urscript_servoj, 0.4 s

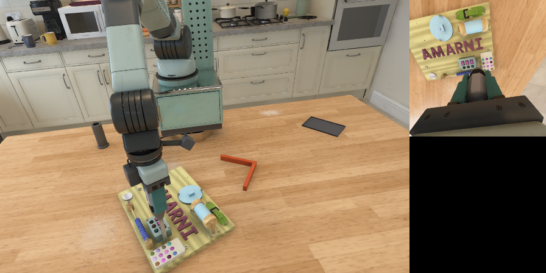R joints 18 49 15 89 -17 44 69, 538 -113 160, 0 -1 -100, 91 42 0, 34. Camera 945 -31 575, -84 8 -54, 13 99 -7
servoj([0.3182, 0.8564, 0.2555, 1.5592, -0.2905, 0.7596, 1.1975])
rq_move(163)

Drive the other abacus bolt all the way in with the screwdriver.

servoj([0.3292, 0.8029, 0.2776, 1.5532, -0.2886, 0.8136, 1.1373])
rq_move(254)
